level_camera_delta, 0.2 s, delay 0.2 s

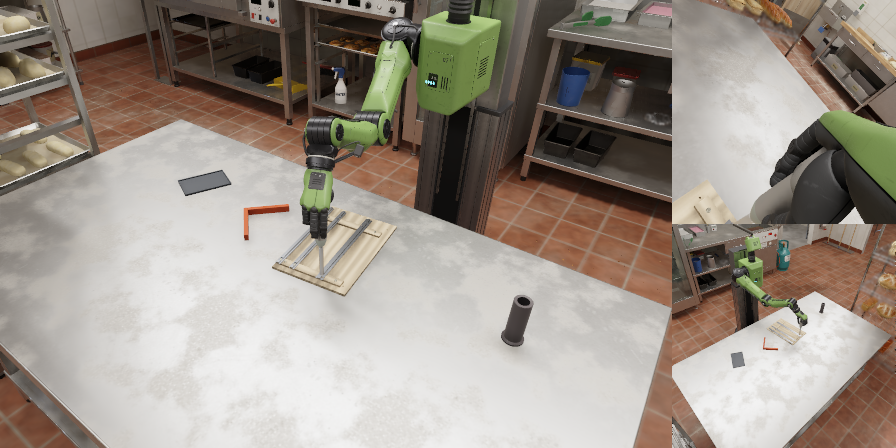R -35 688 912, -4 100 -2, -15 -3 -99, 23, tips 15 19 124, 23 58 125, 6 58 125, -11 43 57. Base. Camera 845, 0 59 81, 100 0 0

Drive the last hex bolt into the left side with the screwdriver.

R501508500501500500484t498508498i499497499m500498499r501500499 B500500500
